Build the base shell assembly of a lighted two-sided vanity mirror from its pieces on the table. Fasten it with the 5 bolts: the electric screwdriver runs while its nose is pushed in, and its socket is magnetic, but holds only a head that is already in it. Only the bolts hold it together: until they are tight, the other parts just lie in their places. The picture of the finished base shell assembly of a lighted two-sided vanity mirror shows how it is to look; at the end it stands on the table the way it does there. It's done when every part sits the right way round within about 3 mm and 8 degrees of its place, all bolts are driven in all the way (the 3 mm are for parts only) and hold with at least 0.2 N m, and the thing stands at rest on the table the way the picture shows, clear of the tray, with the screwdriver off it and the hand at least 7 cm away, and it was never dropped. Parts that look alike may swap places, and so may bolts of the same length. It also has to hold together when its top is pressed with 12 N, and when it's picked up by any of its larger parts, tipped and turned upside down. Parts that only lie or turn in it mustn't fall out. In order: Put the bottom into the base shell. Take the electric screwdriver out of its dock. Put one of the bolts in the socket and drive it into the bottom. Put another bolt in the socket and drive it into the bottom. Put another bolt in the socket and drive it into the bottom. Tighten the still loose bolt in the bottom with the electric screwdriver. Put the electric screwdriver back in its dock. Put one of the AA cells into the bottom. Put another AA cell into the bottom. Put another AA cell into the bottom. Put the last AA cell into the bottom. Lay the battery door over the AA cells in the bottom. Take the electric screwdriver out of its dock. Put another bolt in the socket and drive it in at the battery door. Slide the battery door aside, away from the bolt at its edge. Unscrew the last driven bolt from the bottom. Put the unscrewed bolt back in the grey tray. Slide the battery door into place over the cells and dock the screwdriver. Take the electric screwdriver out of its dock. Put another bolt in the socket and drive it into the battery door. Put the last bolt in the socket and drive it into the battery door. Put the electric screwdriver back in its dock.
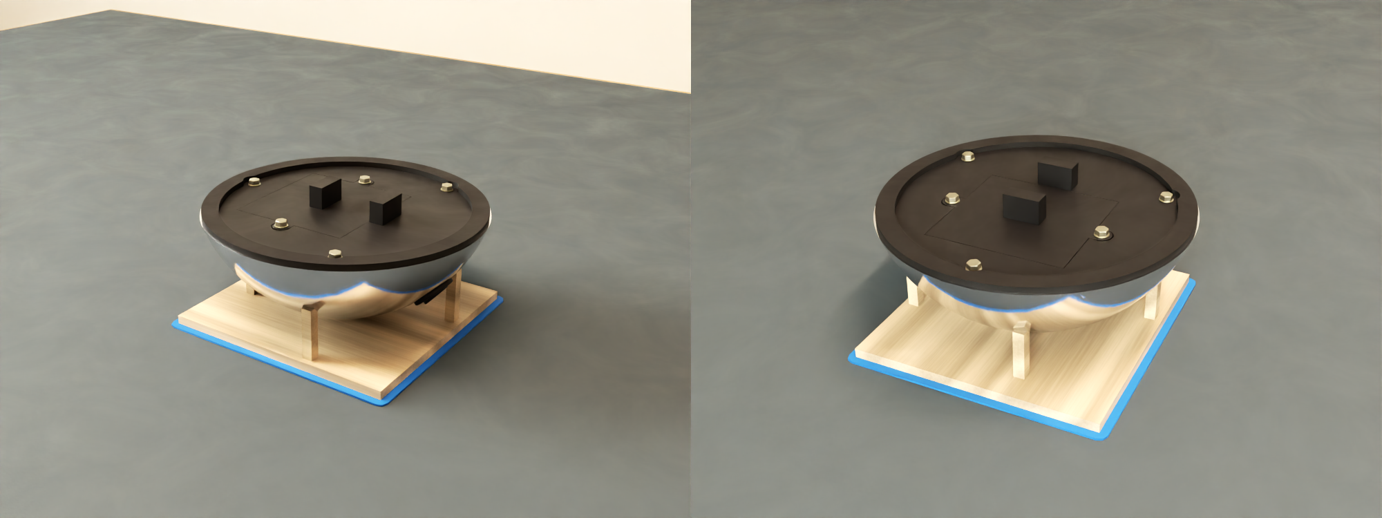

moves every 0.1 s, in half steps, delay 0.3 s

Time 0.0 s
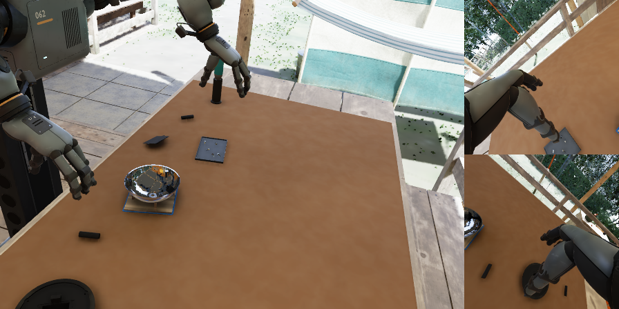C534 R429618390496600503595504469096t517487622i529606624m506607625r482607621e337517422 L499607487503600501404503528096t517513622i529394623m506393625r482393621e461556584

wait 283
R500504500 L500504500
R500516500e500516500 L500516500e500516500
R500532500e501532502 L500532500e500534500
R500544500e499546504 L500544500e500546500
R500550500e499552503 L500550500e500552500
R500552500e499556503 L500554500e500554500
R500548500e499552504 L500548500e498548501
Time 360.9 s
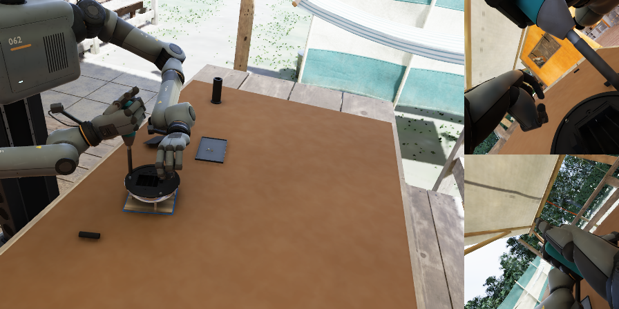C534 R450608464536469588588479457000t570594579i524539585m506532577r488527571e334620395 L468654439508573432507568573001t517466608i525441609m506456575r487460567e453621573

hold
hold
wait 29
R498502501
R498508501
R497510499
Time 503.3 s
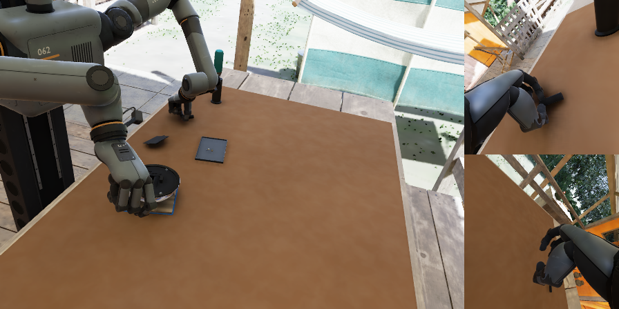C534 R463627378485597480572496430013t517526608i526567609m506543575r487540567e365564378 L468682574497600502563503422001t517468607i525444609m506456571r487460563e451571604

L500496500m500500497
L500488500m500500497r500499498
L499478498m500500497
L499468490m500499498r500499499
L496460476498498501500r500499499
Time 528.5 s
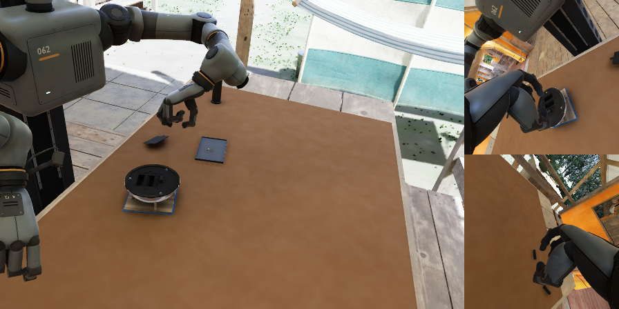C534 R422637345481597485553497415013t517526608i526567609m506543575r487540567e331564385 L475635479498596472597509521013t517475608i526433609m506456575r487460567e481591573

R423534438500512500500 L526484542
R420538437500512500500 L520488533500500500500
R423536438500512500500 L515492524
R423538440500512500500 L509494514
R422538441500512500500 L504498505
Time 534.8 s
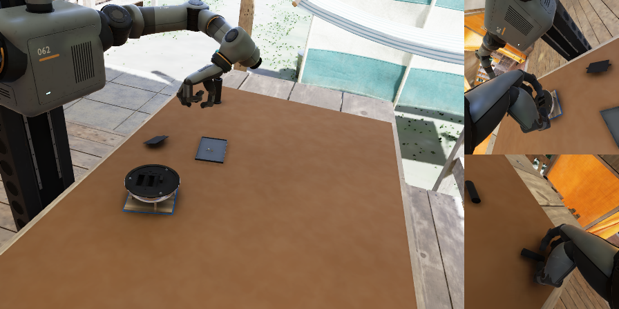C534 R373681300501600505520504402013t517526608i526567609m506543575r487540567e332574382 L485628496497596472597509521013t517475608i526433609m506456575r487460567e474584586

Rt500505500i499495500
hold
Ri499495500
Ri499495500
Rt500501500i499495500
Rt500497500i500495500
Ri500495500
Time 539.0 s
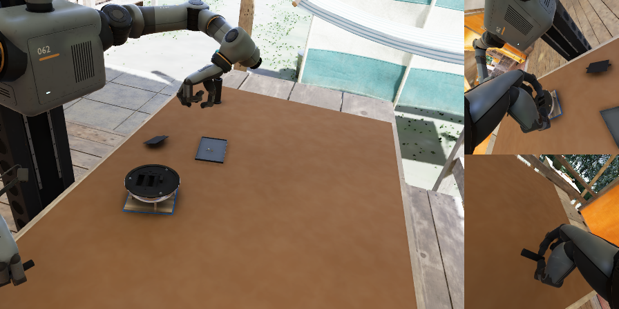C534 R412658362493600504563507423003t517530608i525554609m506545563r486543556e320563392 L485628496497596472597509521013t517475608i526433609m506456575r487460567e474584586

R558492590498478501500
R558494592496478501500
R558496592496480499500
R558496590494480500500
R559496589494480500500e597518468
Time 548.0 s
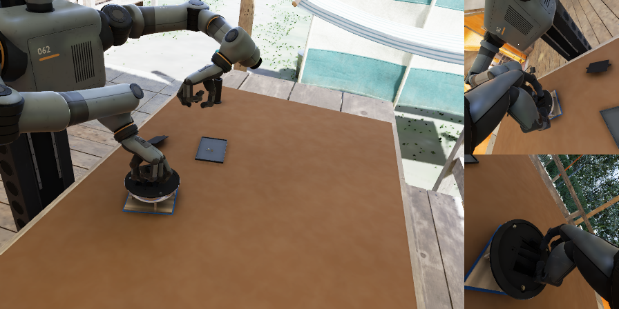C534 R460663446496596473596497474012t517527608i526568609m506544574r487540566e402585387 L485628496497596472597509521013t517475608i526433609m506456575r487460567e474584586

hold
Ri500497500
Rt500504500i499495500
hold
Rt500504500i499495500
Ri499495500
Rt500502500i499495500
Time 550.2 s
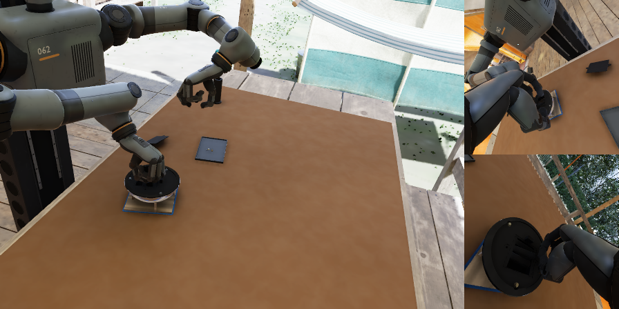C534 R460662445496596473596497473000t515542606i524548607m506544572r487540564e401584386 L485628496497596472597509521013t517475608i526433609m506456575r487460567e474584586

R494502502t505510495i499491494
R497502503r500501499
R499504503t504508496i499493495
R499504503t504507497
R499504503m500500501
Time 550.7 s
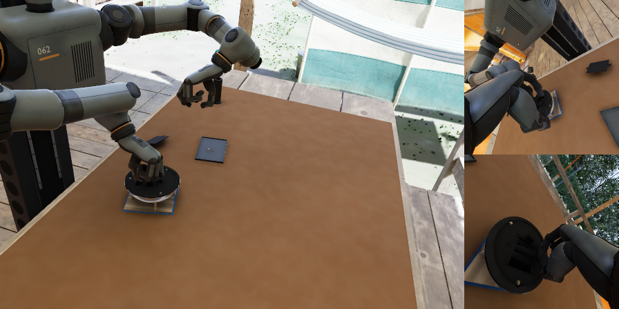C534 R459662445496596473596497474000t514543606i524548608m506544567r487541560e401584386 L485628496497596472597509521013t517475608i526433609m506456575r487460567e474584586

R499504504t504508496r500500501
R499504504t504507497i500494496
R499506503
R501508502t504507496i499493495
R499508503t504509496i499492495
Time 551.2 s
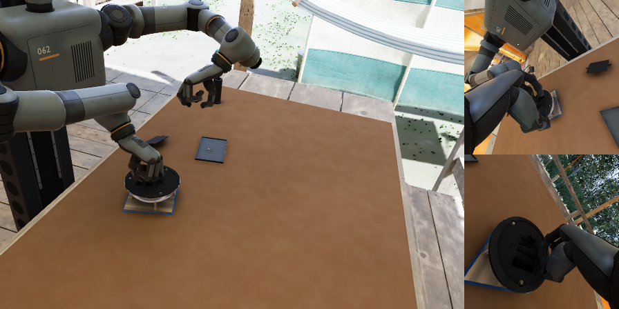C534 R459663446496596473596497474000t515543606i524548608m506544568r487541560e402585387 L485628496497596472597509521013t517475608i526433609m506456575r487460567e474584586

R498510501t505511494i499490493
Rt505512493i499489492m500501499r500500499
R499508498501500502500t505511494i499490493
R499508498t505511494
Rt505511495m500500499
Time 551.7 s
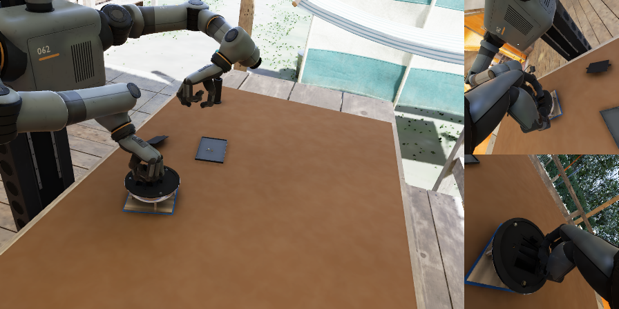C534 R459663447496596473596496473000t514543606i524548607m506544568r487541561e403586387 L485628496497596472597509521013t517475608i526433609m506456575r487460567e474584586

Rt505510495i499491494
hold
Rt505509496i499492495
Rt505507497i500494496m500500501
R499498496t505506497
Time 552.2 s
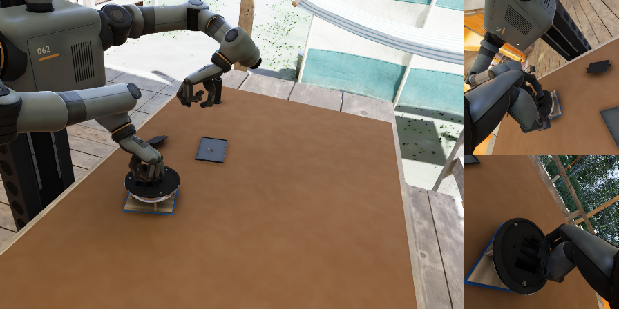C534 R459664447496596474596497473000t514543605i524547607m506545566r487541560e402586387 L485628496497596472597509521013t517475608i526433609m506456575r487460567e474584586

R498498494t504505498i500496497m500500502r500500501
R497498492t504508496i499493495
R499496492t504508496
R501484491t504502498i500498497m500499502r500500502
R504474492t503499500i500502500m500499505r500499505
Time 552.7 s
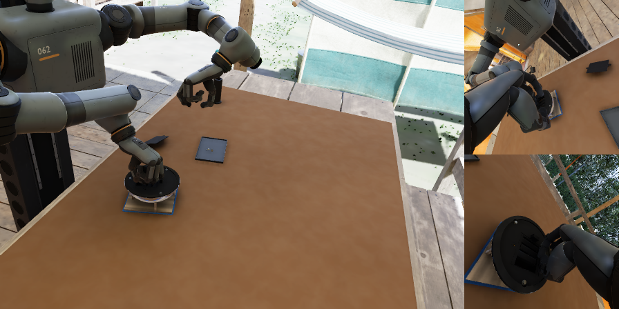C534 R458664446496596474596497473000t515543606i524548608m506544567r487541560e402586387 L485628496497596472597509521013t517475608i526433609m506456575r487460567e474584586

R504470492t502490502i501511501m500500506r500499505
R506472494t502486501i502516501r500499504
Rt501485502i501515501
R501496497m500500501
Rt500496500
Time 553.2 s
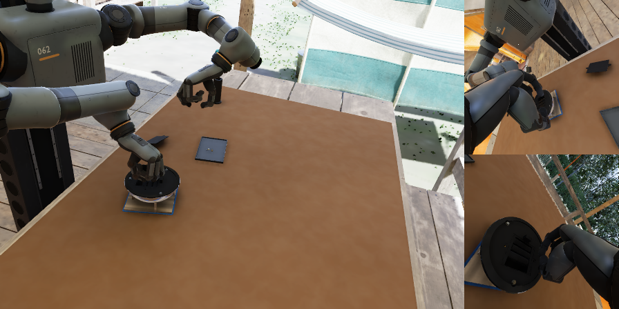C534 R459660444496596474596497473000t516540607i524552608m506543573r487540565e399582385 L485628496497596472597509521013t517475608i526433609m506456575r487460567e474584586

hold
hold
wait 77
R497496497498502501500
R493488487498506501500
R489482476500512500500
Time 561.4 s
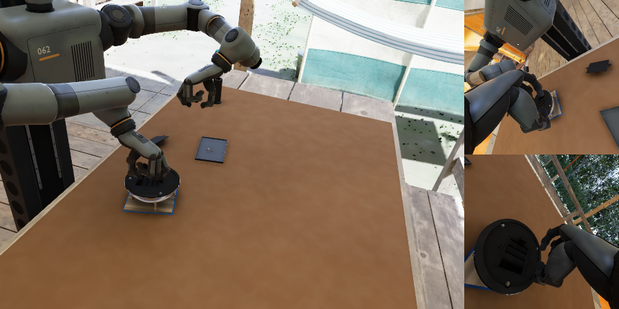C534 R459658443496596474596497473013t517526608i526567609m506544575r487540566e399581385 L485628496497596472597509521013t517475608i526433609m506456575r487460567e474584586

R483484464502518499500
R476488449500526500500
R471492436500532500500
R467496425500536500500
R460500419500538500500
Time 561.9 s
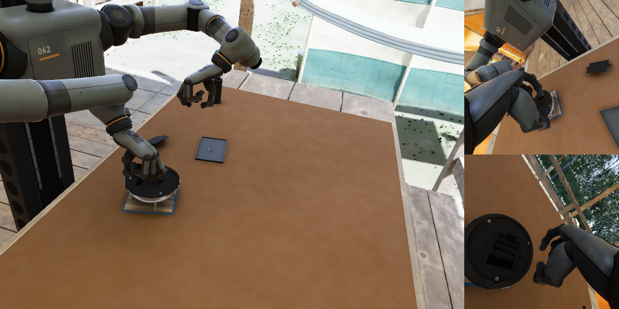C534 R456654435492596474592497460013t517526608i526567609m506544575r487540566e393579382 L485628496497596472597509521013t517475608i526433609m506456575r487460567e474584586

R458502413500538500500
R459504410500538500500
R459506410500538500500
R457506409500538500500
R459506409499538498500
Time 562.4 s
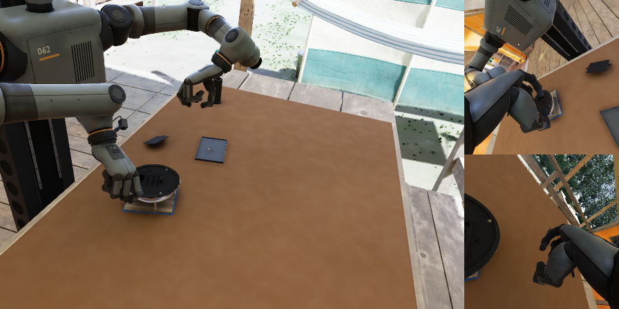C534 R447654414485597479575497434013t517526608i526567609m506544575r487540566e380577378 L485628496497596472597509521013t517475608i526433609m506456575r487460567e474584586

R458508407499538498500
R457508405500538500500
R456510405500538500500
R458512407500536500500
R456514405500538500500
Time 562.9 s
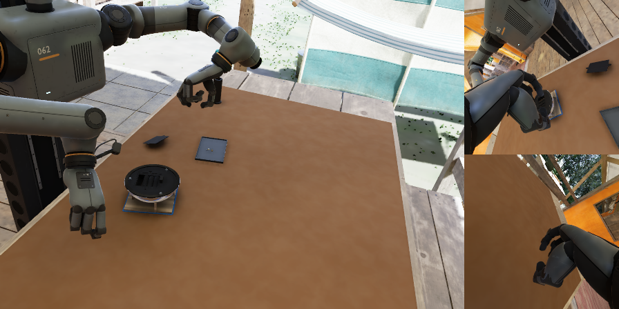C534 R435656388480597486547497412013t517526608i526567609m506544575r487540566e362575376 L485628496497596472597509521013t517475608i526433609m506456575r487460567e474584586

R454514406500538500500
R456514407500538500500
R456514407500538500500
R456516405500536500500
R455516404499536498500
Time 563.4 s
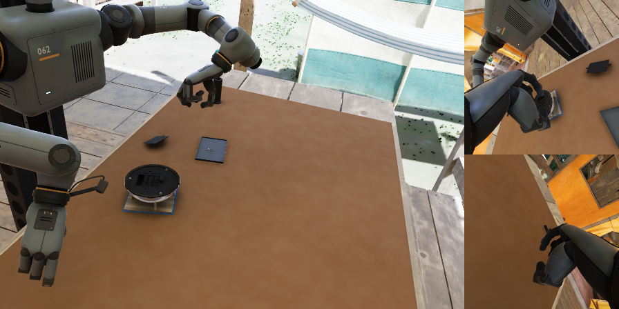C534 R422660361476597495513498401013t517526608i526567609m506544575r487540566e351574377 L485628496497596472597509521013t517475608i526433609m506456575r487460567e474584586

R456518405499538498500
R456520407500538500500
R460522412500536500500e521512494
R462522416498534501500
R465520425497532499500
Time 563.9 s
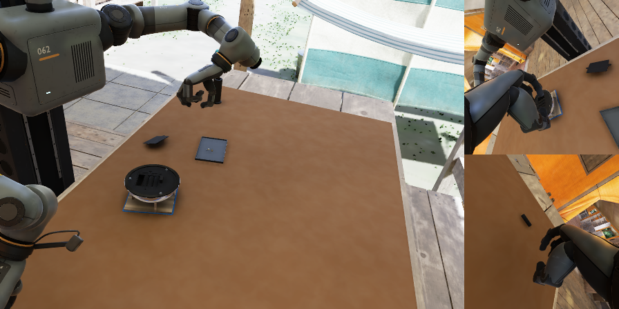C534 R410664335477597504477498403013t517526608i526567609m506544575r487540566e349576377 L485628496497596472597509521013t517475608i526433609m506456575r487460567e474584586

R469520437499528498500
R476518449499522498500
R482518462498516501500
R488520472
R493516481
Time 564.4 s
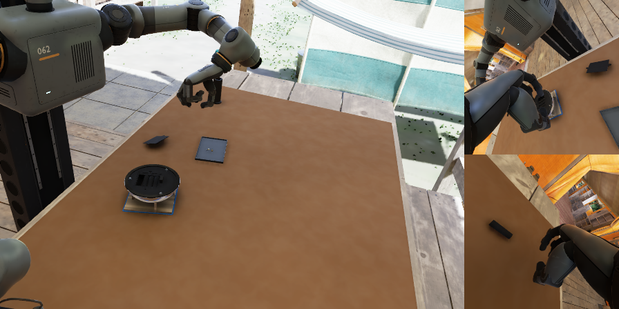C534 R400670315479597511449499414013t517526608i526567609m506544575r487540566e355581375 L485628496497596472597509521013t517475608i526433609m506456575r487460567e474584586

hold
R497502499499500498500
hold
hold
hold
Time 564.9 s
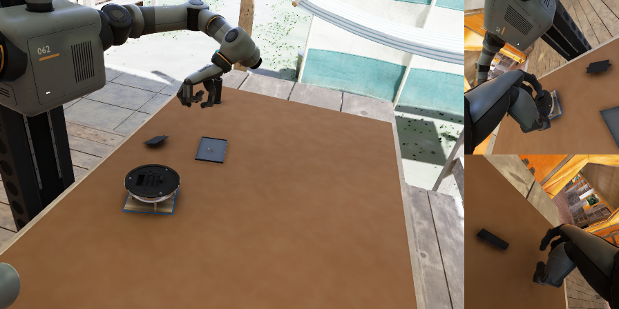C534 R397674310479597512445498417013t517526608i526567609m506544575r487540566e359585375 L485628496497596472597509521013t517475608i526433609m506456575r487460567e474584586

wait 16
R506500498499500498500
R523500492497500492500
R541502485495502487500
R554506479493502481500
R556510478491502480500
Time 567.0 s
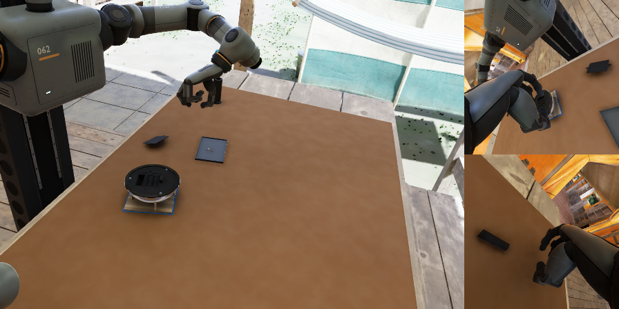C534 R399674309482598511445499417013t517526608i526567609m506544575r487540566e359585375 L485628496497596472597509521013t517475608i526433609m506456575r487460567e474584586

R549512483491502480500
R538512487493500481500
R523512492495500485500
R513512495497500491500
hold
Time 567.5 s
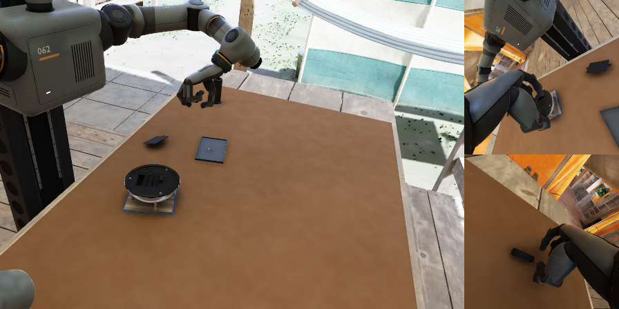C534 R412676304498600505443503418013t517526608i526567609m506544575r487540566e365589375 L485628496497596472597509521013t517475608i526433609m506456575r487460567e474584586

R502502499497500499500
hold
hold
hold
hold
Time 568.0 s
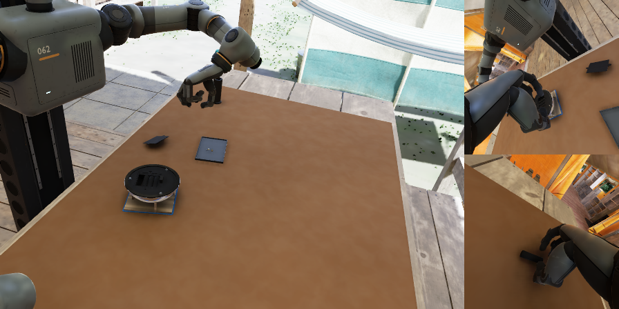C534 R415678303504600503444505418013t517526608i526567609m506544575r487540566e366590375 L485628496497596472597509521013t517475608i526433609m506456575r487460567e474584586

hold
R498504501
R498508501
R498512501
R498512501502502499500
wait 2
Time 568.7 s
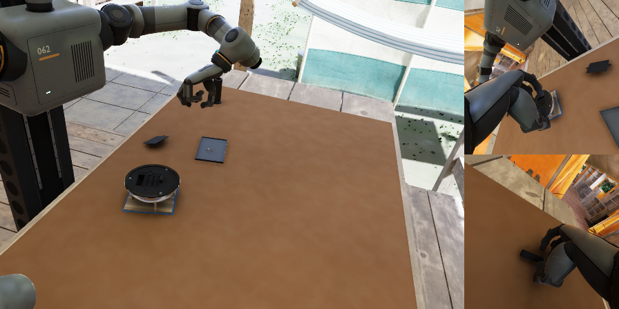C534 R415680303504600503443505418013t517526608i526567609m506544575r487540566e366591375 L485628496497596472597509521013t517475608i526433609m506456575r487460567e474584586

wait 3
Ri500499500
Rt500505500i499495500
hold
Ri499495500
Ri499495500
Rt500501500i499495500
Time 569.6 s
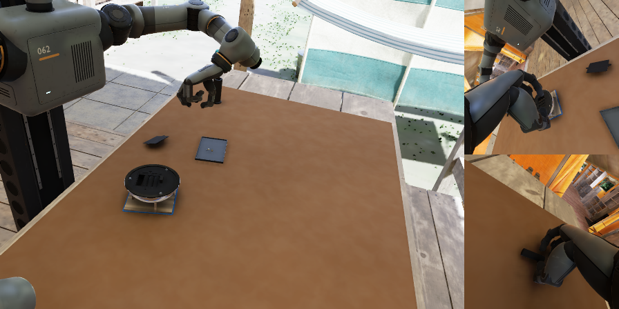C534 R415681303504600504443505418010t517528608i526564609m506544575r487540566e366592375 L485628496497596472597509521013t517475608i526433609m506456575r487460567e474584586

Rt500501500i499495500
Rt500497500i499495500
Rt500497500i499495500
Rt500501499i500499499
Rt501505499i500498498m500500498r500500499
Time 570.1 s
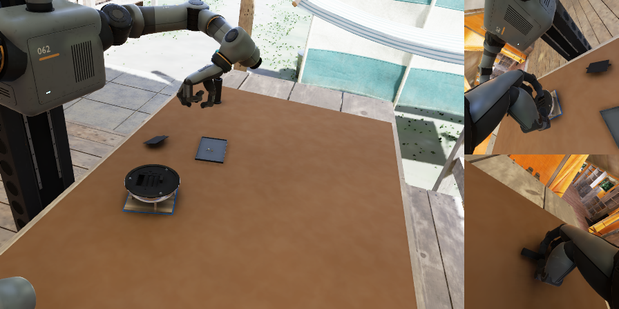C534 R415681303504600504443505418003t517531608i525557609m506544575r487540566e366592375 L485628496497596472597509521013t517475608i526433609m506456575r487460567e474584586

Rt501506498i500498497m500500497r500500497
hold
Rt501505499i500495498m500500497r500500497
Rt500505499m500500497r500500497
Rm500500497r500500497
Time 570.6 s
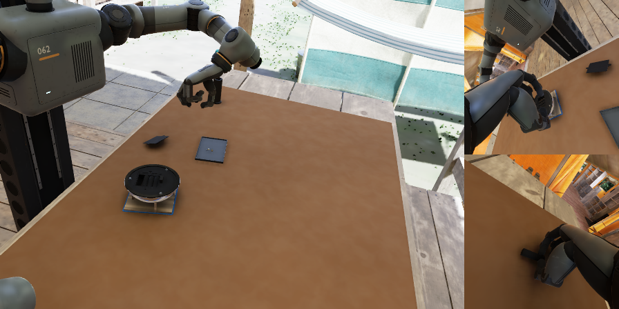C534 R415681303504600504443505418002t517531607i525555609m506544573r487540565e366592375 L485628496497596472597509521013t517475608i526433609m506456575r487460567e474584586

Rm500500497r500500497
Rm500500497r500500497
Rm500500497
Rm500500497r500501498
Rm500500497
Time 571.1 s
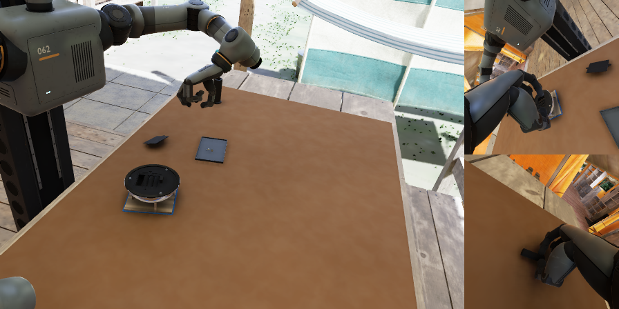C534 R415681303504600504443505418002t517531608i525555609m506544568r487540560e366591375 L485628496497596472597509521013t517475608i526433609m506456575r487460567e474584586

Rm500501498r500501499
R500496500m500501498r500501499
R500488500r500501499
R501476504r500501499
R500464513r500501499
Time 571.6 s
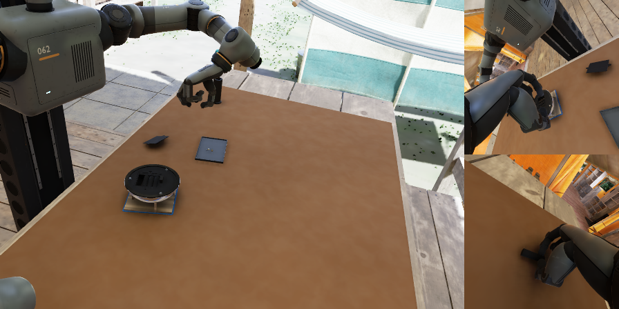C534 R415681303504600504443505418002t517531608i525555609m506545564r487541557e366591375 L485628496497596472597509521013t517475608i526433609m506456575r487460567e474584586

R501460527499502498500
R504458545501506497500
R508460565504512494500t502505498
R510464581507518491500
R512468593508522493500
